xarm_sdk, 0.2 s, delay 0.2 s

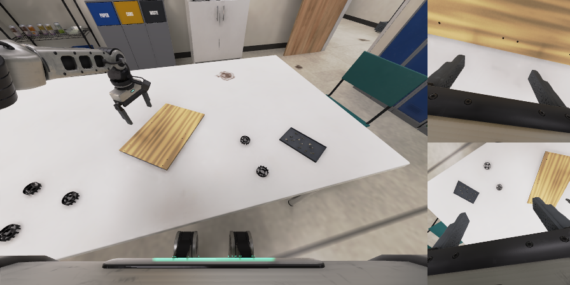R 388 -111 479, 0 0 -100, 0 100 0, 110. L 586 313 54, 0 0 -100, -92 39 0, 110. Base. Head 0 52. Camera 115 0 450, 62 0 -79, 0 -100 0
right.set_servo_cartesian([388.0, -111.2, 479.1, 179.9, 0.1, 179.8])
right.set_gripper_position(850)
left.set_servo_cartesian([586.2, 312.8, 53.9, -179.9, -0.2, -113.0])
left.set_gripper_position(850)
base.move(0.0, 0.0, 0.0)
head.move(-0.1, 52.0)

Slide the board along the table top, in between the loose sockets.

right.set_servo_cartesian([388.1, -111.2, 479.1, 179.9, 0.2, 179.7])
left.set_servo_cartesian([583.3, 311.9, 27.2, -179.9, -0.2, -112.6])
head.move(0.0, 51.9)
